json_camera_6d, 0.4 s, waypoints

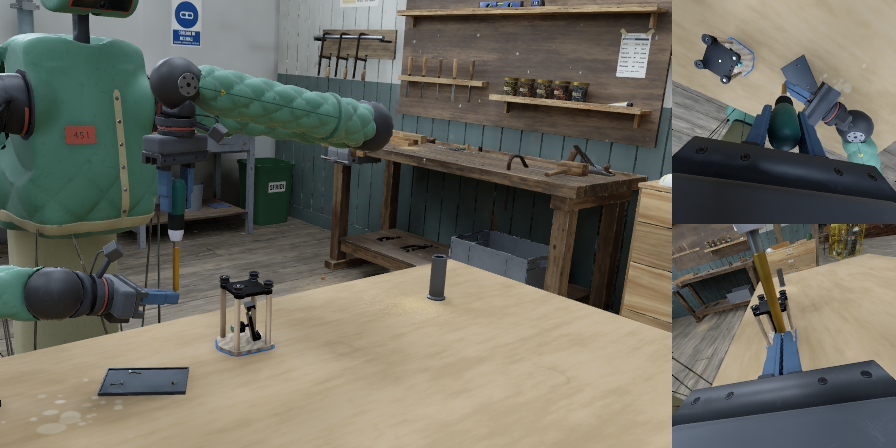R -301 133 1221, 74 10 67, 64 21 -74, 2. L -283 -37 1187, -6 97 24, -57 16 -81, 34. Camera 1344, 5 -97 -24
{"right": {"position": [-0.301, 0.133, 1.221], "rotation": [0.216, -0.972, -0.095, 0.643, 0.214, -0.735], "gripper": 0.002}, "left": {"position": [-0.283, -0.037, 1.187], "rotation": [0.821, 0.185, -0.540, -0.567, 0.163, -0.807], "gripper": 0.034}}

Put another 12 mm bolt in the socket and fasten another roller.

{"right": {"position": [-0.301, 0.133, 1.222], "rotation": [0.217, -0.972, -0.094, 0.642, 0.214, -0.736], "gripper": 0.017}, "left": {"position": [-0.282, -0.038, 1.187], "rotation": [0.813, 0.188, -0.551, -0.579, 0.162, -0.799], "gripper": 0.024}}
